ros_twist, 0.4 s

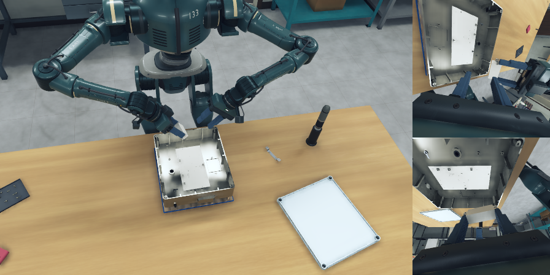R 394 -42 976, -2 62 -78, -97 -19 -13, 59. L 399 60 998, 0 -65 -76, -5 -76 65, 45. Base. Camera 1213 -144 1978, -60 15 -79, 20 98 4

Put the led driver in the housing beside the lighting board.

right_twist: {linear: {x: 0.026, y: 0.056, z: -0.024}, angular: {x: 0.22, y: 0.29, z: -0.36}}
right_gripper: {position: 0.049}
left_twist: {linear: {x: 0.013, y: -0.030, z: -0.003}, angular: {x: -0.12, y: 0.04, z: 0.05}}
left_gripper: {position: 0.045}
cmd_vel: {linear: {x: 0.000, y: 0.000}, angular: {z: 0.000}}
